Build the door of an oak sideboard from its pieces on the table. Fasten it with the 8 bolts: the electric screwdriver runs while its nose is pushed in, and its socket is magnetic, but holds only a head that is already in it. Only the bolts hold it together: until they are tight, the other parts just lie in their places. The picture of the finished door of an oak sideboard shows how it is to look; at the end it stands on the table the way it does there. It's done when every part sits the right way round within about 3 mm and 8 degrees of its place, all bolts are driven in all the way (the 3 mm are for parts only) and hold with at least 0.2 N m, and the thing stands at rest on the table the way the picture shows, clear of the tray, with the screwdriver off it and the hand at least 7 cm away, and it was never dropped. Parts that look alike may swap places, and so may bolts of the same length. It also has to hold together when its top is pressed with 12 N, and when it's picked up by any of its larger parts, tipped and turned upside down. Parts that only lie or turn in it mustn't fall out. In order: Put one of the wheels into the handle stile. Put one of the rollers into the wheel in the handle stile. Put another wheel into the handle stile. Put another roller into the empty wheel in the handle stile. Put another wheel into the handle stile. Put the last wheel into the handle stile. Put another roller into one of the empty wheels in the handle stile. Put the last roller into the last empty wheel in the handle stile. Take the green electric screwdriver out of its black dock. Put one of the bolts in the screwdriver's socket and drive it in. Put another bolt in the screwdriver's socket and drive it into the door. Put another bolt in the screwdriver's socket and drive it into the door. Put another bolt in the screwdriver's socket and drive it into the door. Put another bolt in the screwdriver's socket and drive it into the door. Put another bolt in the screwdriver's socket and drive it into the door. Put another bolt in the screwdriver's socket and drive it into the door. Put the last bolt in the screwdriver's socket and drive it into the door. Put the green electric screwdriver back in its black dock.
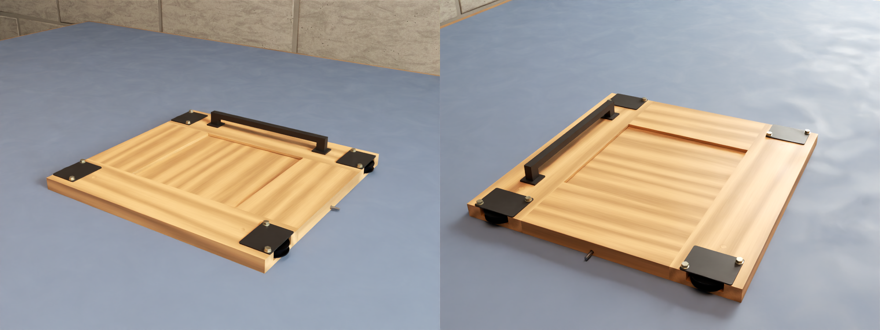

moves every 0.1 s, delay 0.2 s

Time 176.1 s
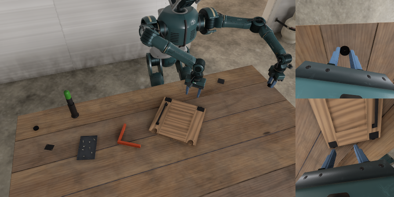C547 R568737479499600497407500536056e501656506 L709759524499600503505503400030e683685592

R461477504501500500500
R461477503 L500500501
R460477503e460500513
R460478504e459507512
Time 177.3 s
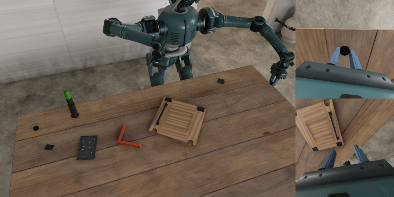C547 R514708486500600499407500536056e449656527 L712758526499600503509503400030e684684593

R485502502
R492501501
hold
R500500500
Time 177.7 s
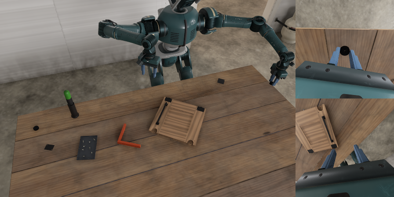C547 R504708488500600499407500536056e442661532 L712758526499600503509503400030e684684593

hold
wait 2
B500499499
B501497498
B502494498
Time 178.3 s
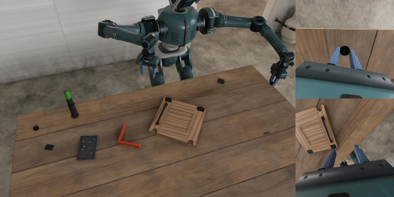C547 R503708488499600499407500536056e441662532 L712758526499600503509503400030e684684593

B503491497
B504489495
B504486494
B505484493
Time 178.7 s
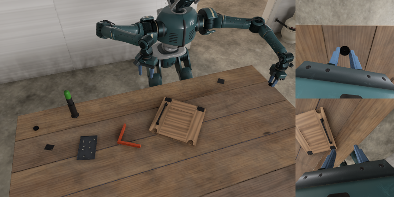C547 R500708486499600499407500537056e439662531 L709758523499600503508503400030e681684590

B506482492
B506480491
B507478490
B508476489
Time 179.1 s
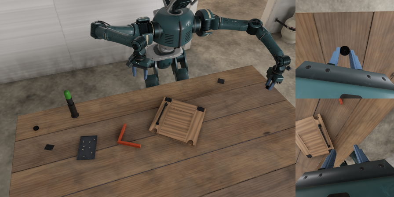C547 R491708483499600499408500539056e431662529 L700758515499600503506503400030e675684583

B508474489
B508472488
B509470487
B510469486
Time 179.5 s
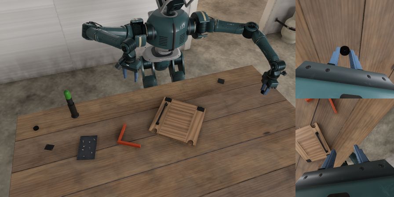C547 R477708479499600499409500542056e420662527 L688758503499600503502503400030e665684573

B510467485
B511466485
B511465485
B511464484
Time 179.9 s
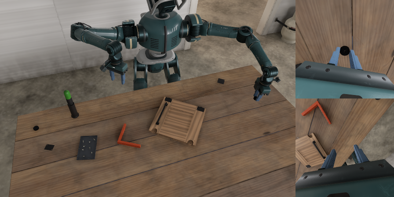C547 R459708474499600499411500546056e405662524 L671758489499600503498503400030e652684560

B511462483
B512461483
B512461483
B512461483
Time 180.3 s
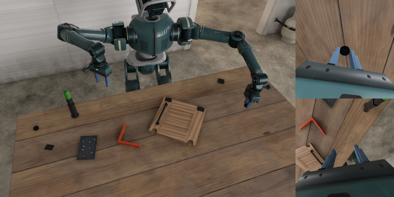C547 R439708469499600499414500550056e387662522 L651758474500600503493503400030e636684545

B512461483
B512461482
B512461482
B512461483
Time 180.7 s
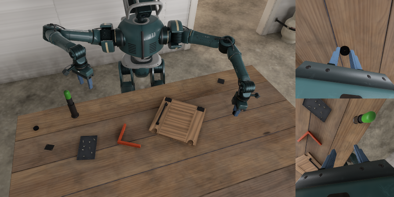C547 R416708465499600499416500555056e368662521 L629758458500600504488503401030e617684531

B512461483
B512461483
B512462483
B512463484
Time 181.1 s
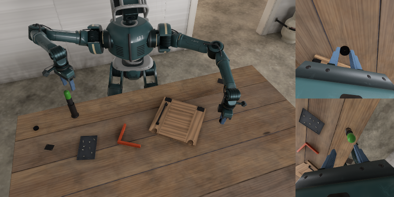C547 R394708462499600500419500559056e348662520 L605758444500600504482503402030e598684517

B511464484
B511464484
B510466485
B510467486
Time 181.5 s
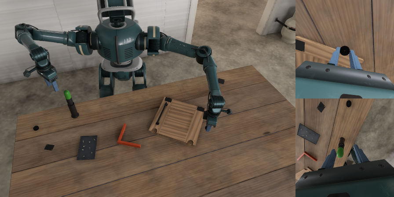C547 R373708460499600500422500563056e330662521 L583758431500600504477504403030e579684505

B510468486
B509470487
B509473487
B508474488
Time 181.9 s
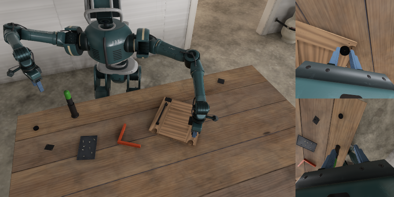C547 R354708459499600500425500567056e313662522 L563758422500600504473503404030e562684495

B508475489
B507478491
B506480491
B505482492
